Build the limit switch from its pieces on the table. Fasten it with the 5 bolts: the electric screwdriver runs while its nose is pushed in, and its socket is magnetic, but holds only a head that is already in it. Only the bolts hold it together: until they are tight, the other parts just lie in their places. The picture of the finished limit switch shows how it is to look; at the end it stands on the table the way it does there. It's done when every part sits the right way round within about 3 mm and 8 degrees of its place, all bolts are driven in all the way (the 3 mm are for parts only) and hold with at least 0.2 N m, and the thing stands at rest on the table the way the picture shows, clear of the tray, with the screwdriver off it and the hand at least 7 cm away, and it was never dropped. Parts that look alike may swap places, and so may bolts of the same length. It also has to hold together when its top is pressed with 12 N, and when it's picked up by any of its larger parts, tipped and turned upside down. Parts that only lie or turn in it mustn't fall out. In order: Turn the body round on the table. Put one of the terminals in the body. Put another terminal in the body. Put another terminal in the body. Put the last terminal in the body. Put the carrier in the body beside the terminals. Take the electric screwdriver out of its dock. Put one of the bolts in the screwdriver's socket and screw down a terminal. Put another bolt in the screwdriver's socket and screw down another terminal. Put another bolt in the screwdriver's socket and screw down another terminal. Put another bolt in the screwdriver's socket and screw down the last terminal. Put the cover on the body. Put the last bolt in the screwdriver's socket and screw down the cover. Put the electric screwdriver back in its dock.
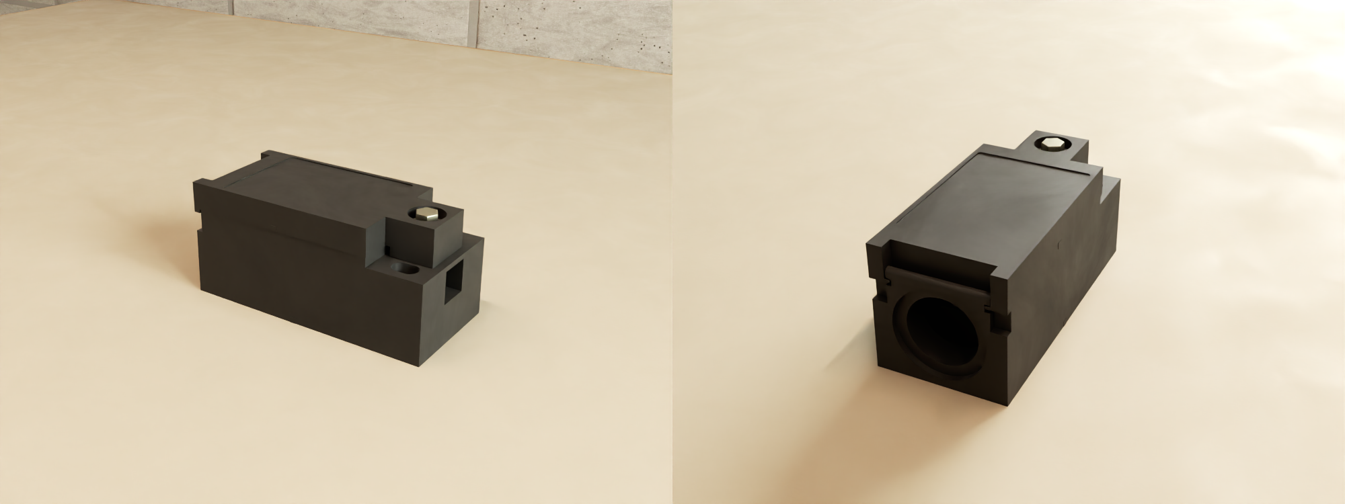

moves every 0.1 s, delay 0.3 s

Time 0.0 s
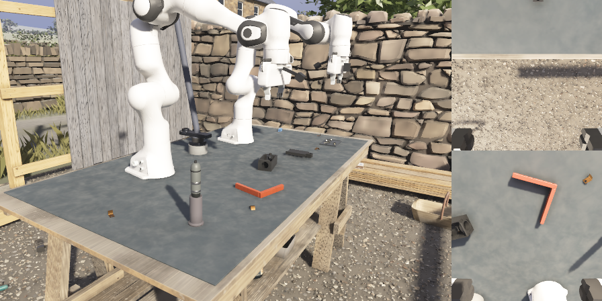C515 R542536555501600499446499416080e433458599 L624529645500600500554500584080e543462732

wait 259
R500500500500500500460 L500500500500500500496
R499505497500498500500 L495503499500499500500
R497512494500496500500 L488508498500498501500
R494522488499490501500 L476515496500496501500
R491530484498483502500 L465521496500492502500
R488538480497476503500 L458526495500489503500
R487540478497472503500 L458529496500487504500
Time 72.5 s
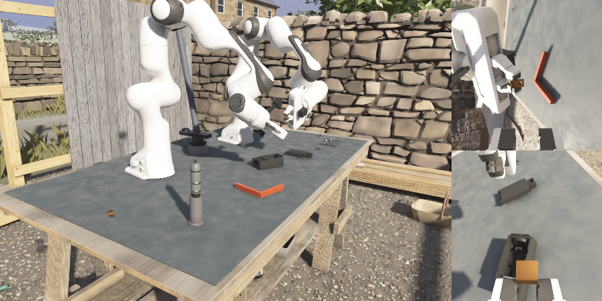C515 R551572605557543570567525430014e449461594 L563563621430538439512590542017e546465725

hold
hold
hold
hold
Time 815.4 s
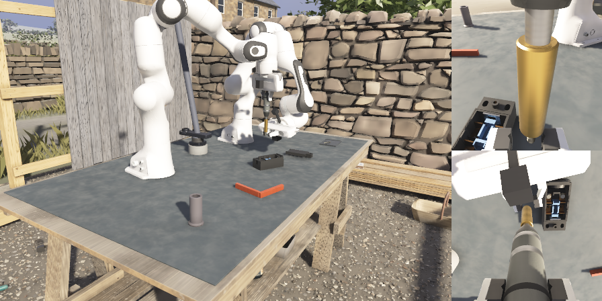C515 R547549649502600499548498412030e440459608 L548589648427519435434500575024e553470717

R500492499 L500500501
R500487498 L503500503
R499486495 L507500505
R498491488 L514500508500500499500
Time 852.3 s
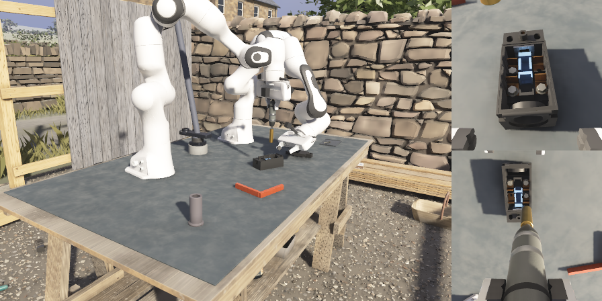C515 R550555623502600500549500413030e440459605 L570606640424547456456511589077e560481706

L535500532481522477460
L535500533482523478460
L535501533483523478460
L533503533484524479468
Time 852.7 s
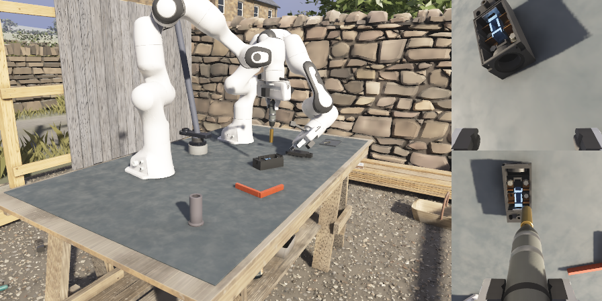C515 R550555623502600500549500413030e440459605 L585607652429559461490545589064e562479710

L531503533484526480500
L531503534485526480500
L531504533486527480500
L530504532486528481500
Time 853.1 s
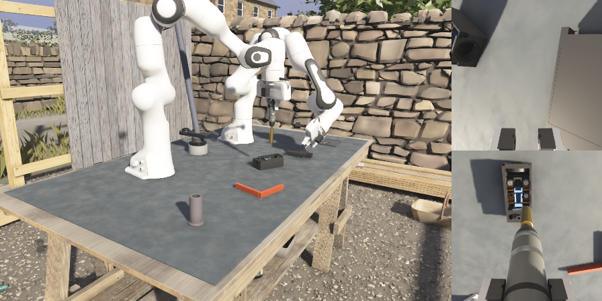C515 R550555623502600500549500413030e440459605 L599607666438571468535562570011e564477715

L530503534487529482500
L529502535488529483500
L527503534489529483500
L525505534490530483500
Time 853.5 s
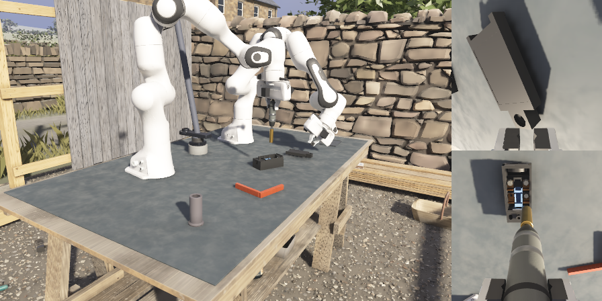C515 R550555623502600500549500413030e440459605 L613609682449582475577557528010e566476721

L523505533491531484500e503500505
L523506532492532485500
L523505532493532485500
L521505533493533486500
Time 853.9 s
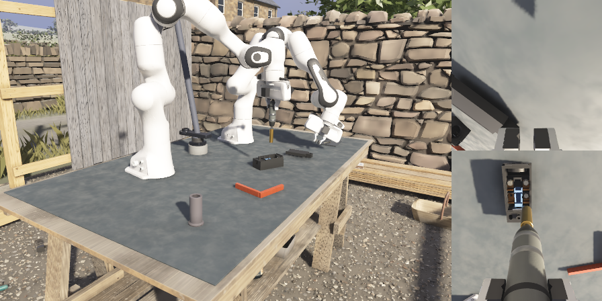C515 R550555623502600500549500413030e440459605 L623610694459589481591540488010e567475724

L519504533494533487500
L517504533495533488500
L517503532496534488500
L517502531497534488500
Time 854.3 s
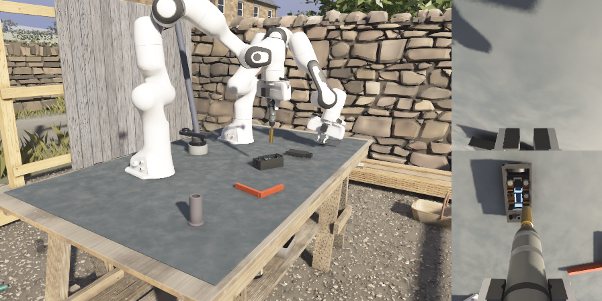C515 R550555623502600500549500413030e440459605 L632612708470595487580518442010e569475727

L515501531498534489500
L514501531498534489500
L513501530499535490500
L512503529500534491500e504501509
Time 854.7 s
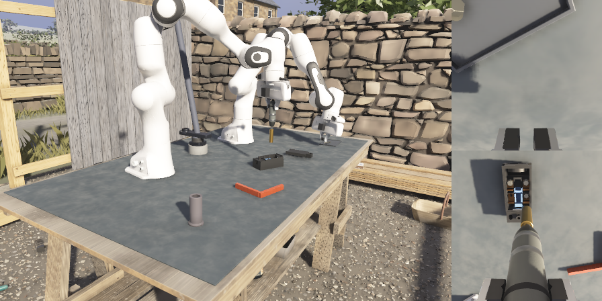C515 R550555623502600500549500413030e440459605 L640613723483598494538501407010e572475733

L511505527501533492500
L509507523501527493500
L506506517501519495500
L503504509501511497500e505502510
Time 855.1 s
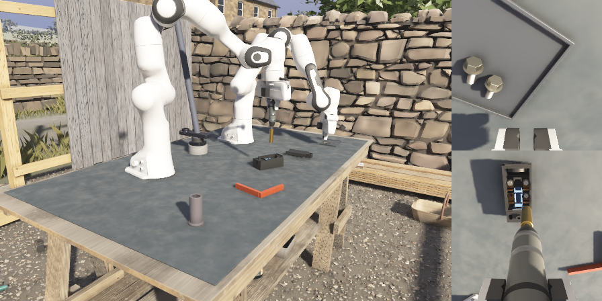C515 R550555623502600500549500413030e440459605 L645614735494600499488498401010e574475737

hold
L501500501500501499500
hold
L500500500
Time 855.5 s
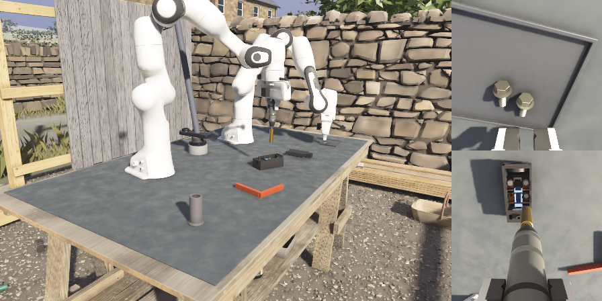C515 R550555623502600500549499413030e440459605 L646616740499600501469500405010e576476741

hold
hold
L500500500
hold
hold
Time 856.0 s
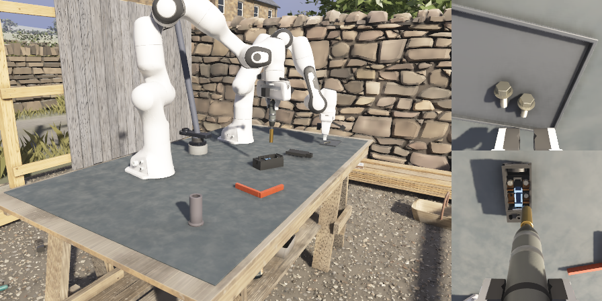C515 R550555623502600500549499413030e440459605 L647616739500600500469500405010e576476741

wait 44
L500501500
L499503500
L499506501
L499508501e506504505
L500509500
L501507500
L502506499e505504505
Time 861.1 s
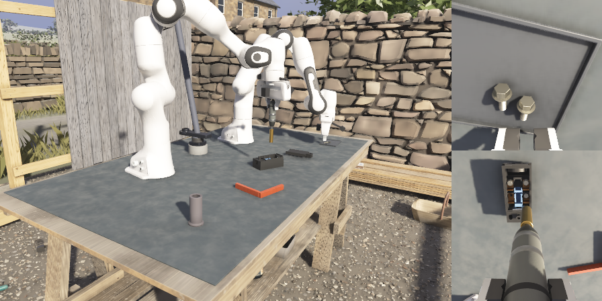C515 R550555623502600500549499413030e440459605 L646618740500600500469500405010e576477741

L503503499
L503502497
L503500496
L502501499
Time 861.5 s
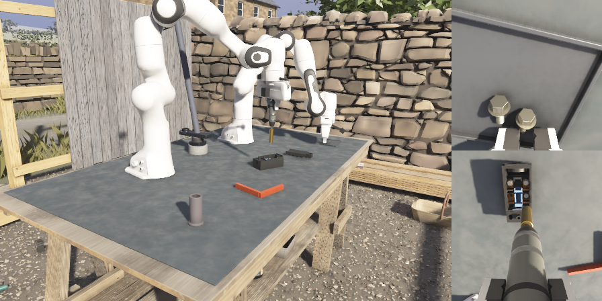C515 R550555623502600500549499413030e440459605 L647621740500600501469500405010e579479743

L501501500
L499503500
L499503500
L500503500
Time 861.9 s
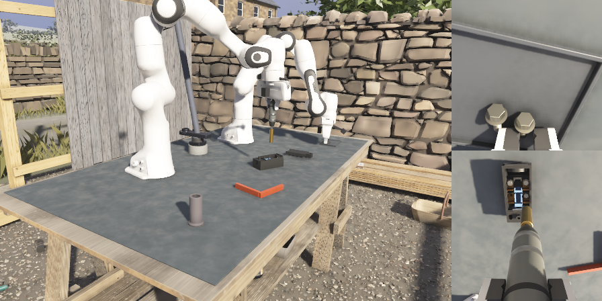C515 R550555623502600500549499413030e440459605 L648621738500600500469500405010e580480743

hold
hold
L500500500500500500490
hold
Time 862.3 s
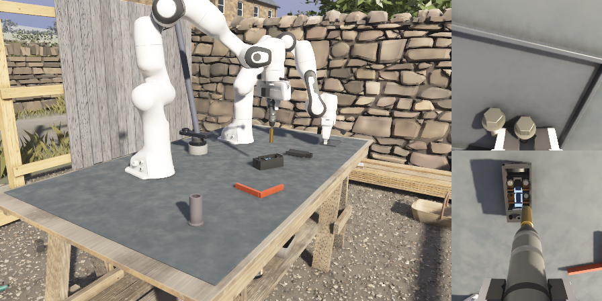C515 R550555623502600500549499413030e440459605 L648622738500600500469500405010e580480743

hold
hold
hold
hold
hold
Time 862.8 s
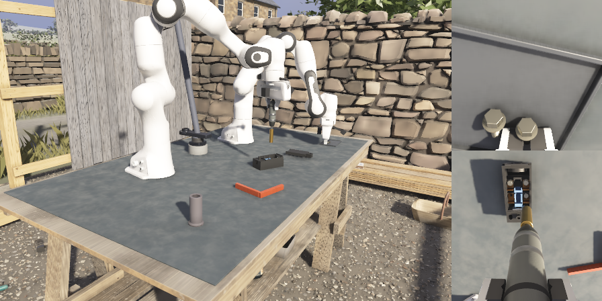C515 R550555623502600500549499413030e440459605 L648622738500600500469500405005e581480743

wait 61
L500499500
R500501500 L500496499
R500502500 L498491496
L493483490
L487478481
L480476470500499500500
L474480463500496502500
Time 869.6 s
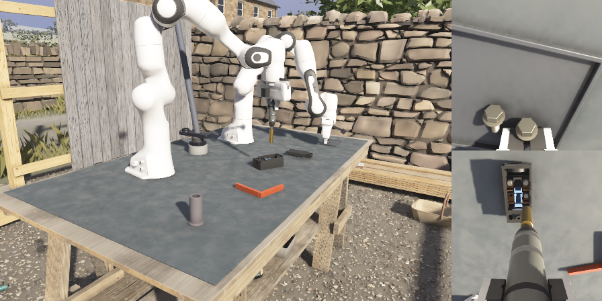C515 R550556623502600500549500413030e441459605 L647620737500600500469500405005e578478743

L471484460499490504500
L470488460498482507500
L471490461498473510500
L473490461499468513500
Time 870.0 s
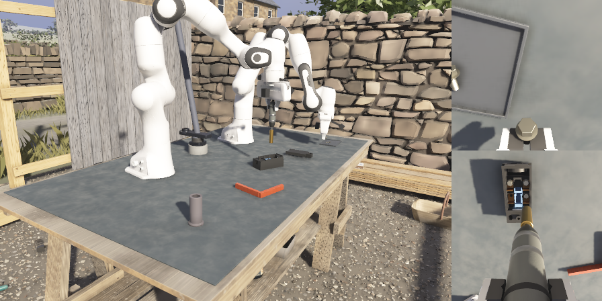C515 R550556623501600500549500413030e441459605 L638611725499600500473500404005e567471739

L474491461499465514500
L474492461500465515500
L473492463502465515500
L472492464504466516500
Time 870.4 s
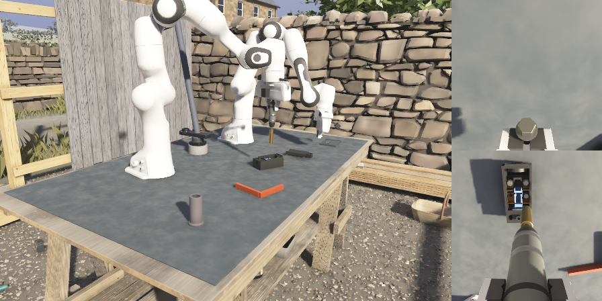C515 R550556623501600500549499413030e441459605 L628607711488599496507497400005e562468737

L472492463505466517500
L473493462506467518500
L475495463507467518500
L475496464509468518500
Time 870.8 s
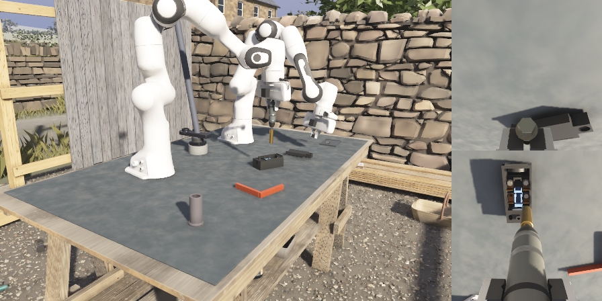C515 R550556623502600500549499413030e441459605 L617604696472595489555507417005e559467734

L475495464510468519500
L475493464512469519500
L475493465513470520500
L474493464514472521500
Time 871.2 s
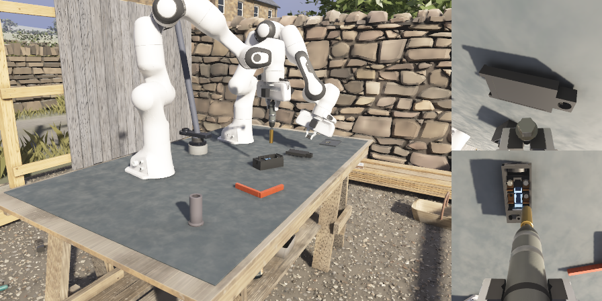C515 R550556623502600500549499413030e441459605 L606601680456588482582532453005e559468730

L473494463515473521500
L474495463516474521500
L474495464517475522500
L475494465518475522500
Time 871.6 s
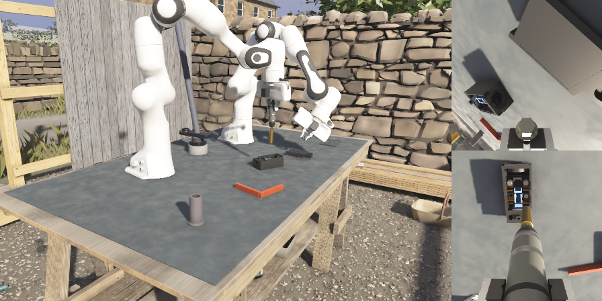C515 R550556623502600500549499413030e441459605 L595598666442577475580560499005e560470726

L474494463520477523500
R500497499 L473496462521478523500
R499493497 L472497463521480524500
R499487494 L472496463522481524500
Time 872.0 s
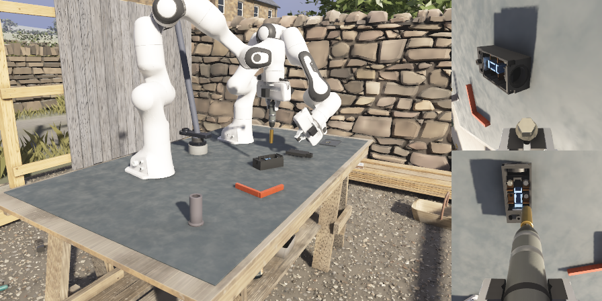C515 R550556623502600500549499413030e441459605 L584596651430564470551575542005e562473721

R500480489 L473496463523482524500
R501474483 L474496462524484524500
R503472479 L476497462524485525500
R506474479 L476496462524487525500
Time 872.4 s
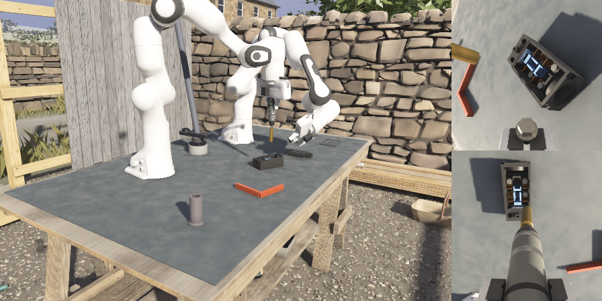C515 R550552621502600500549499413030e438459605 L571594633419547465503563578005e565480712

R512480481 L478496465524488524500
R515486486 L480496470521490521500
R514495491 L486496478515493516500
R511499497 L491497486509496510500
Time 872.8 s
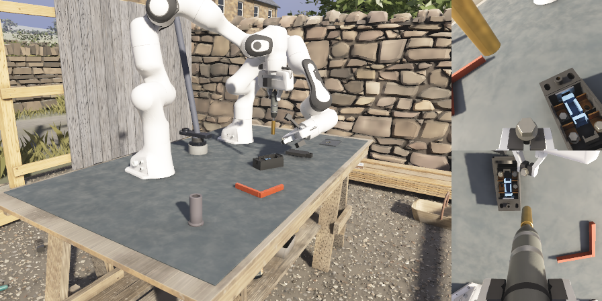C515 R551543614502600500549500413030e436459605 L563592620413533463473531591005e567485707

L497499494504498505500
hold
R500500500 L501500500
hold
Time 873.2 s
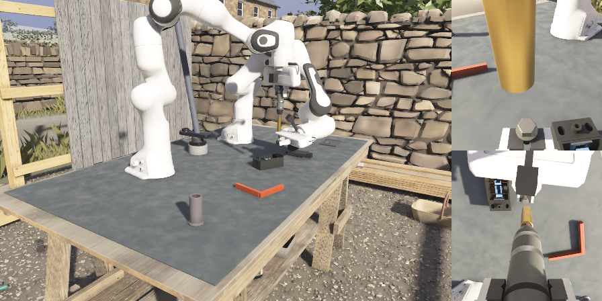C515 R557540610501600500549500413030e440459603 L556591610411521460460501592005e568490702

hold
hold
hold
hold
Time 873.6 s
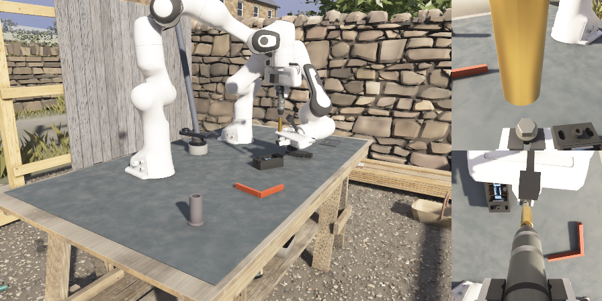C515 R557540610501600500549499413030e441459603 L556591610410520460459500591005e568490702

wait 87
R500500500
R500504500
R500508500
R500512501
R499512501500500501500
R499513501
R499511500
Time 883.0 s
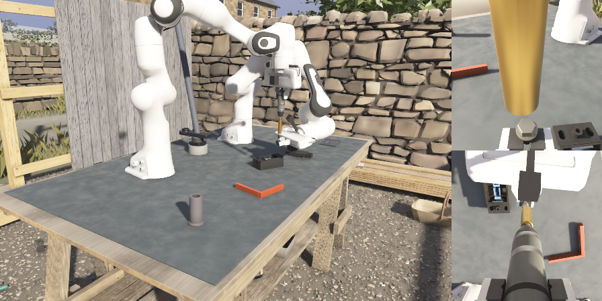C515 R557542610501600500549499413030e441459603 L556591610411520460459500591005e568490702

R500507500
R500502500
hold
hold
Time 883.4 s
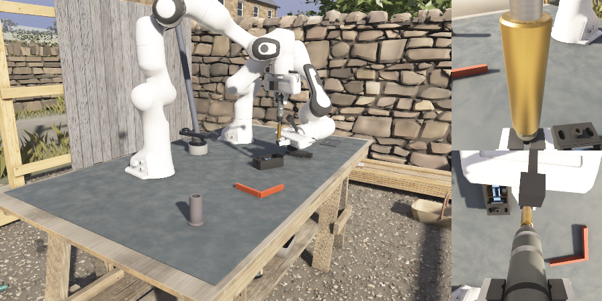C515 R557547610500600500549500413030e443460602 L556591610411520460459500591005e568490702

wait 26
R499499500500500499500
hold
R499499500
R499501500
R499502500
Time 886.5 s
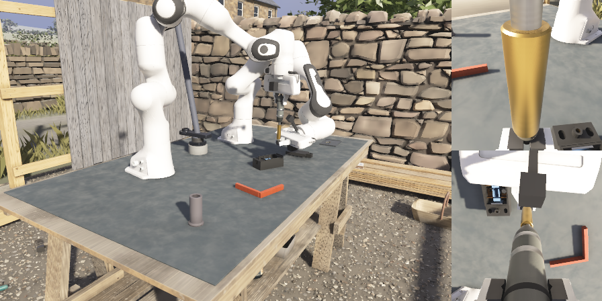C515 R557548610502600500549499413030e442460603 L556591610411520460459500591005e568490702

R499504501
R498506501
R498507501
hold
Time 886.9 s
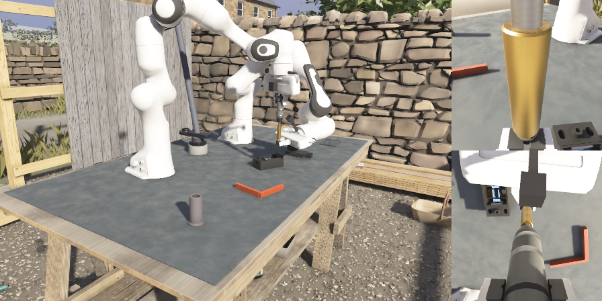C515 R556548610502600500549499413030e442460603 L556591610411520460459500591005e568490702

R499505500
hold
hold
hold
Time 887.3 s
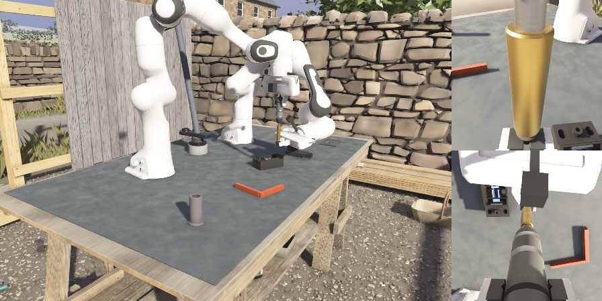C515 R556549610502600500549499413030e442459603 L556591610410520460459500591005e568490702

hold
hold
hold
hold
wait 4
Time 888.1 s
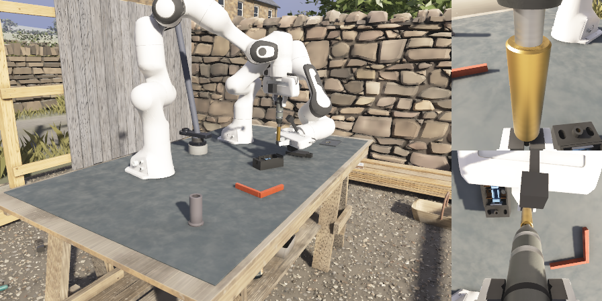C515 R556550610502600500549499413030e442460603 L556591610411520460459500591004e568490702

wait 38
L500498500500500500519
L500499500
R499500501 L500500500
R499499501 L500500501
hold
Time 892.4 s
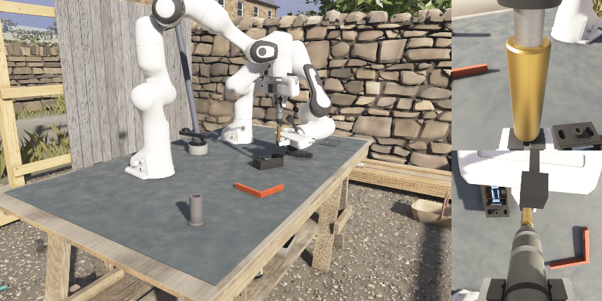C515 R556550610502600500549499413030e442460603 L556591610411520460459500591005e568490702

R500497500 L500501501
R501494499
R500490499 L502500501
R499487500 L505499502
